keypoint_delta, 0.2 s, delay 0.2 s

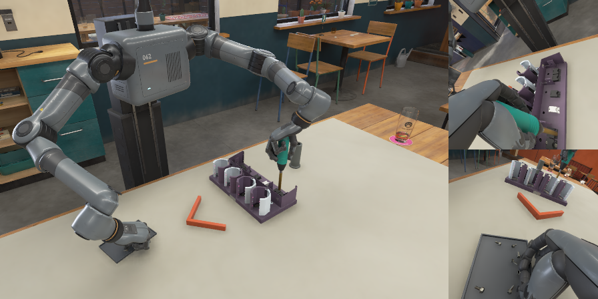R -281 730 656, -16 97 20, 90 6 43, 0, tips 18 39 107, 24 52 109, 6 44 75, -13 41 67. L 195 559 889, 9 99 -11, 97 -11 -19, 28, tips 17 -25 123, 26 -71 125, 6 -69 124, -14 -43 56. Base. Camera 731, -1 51 86, 100 1 0

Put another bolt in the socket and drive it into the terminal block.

R499502500500500500500500500t500501499i500498499m500500497r500500498 L500499500484501502515498496t502473491i500513497m499511496r500501501 B500500500
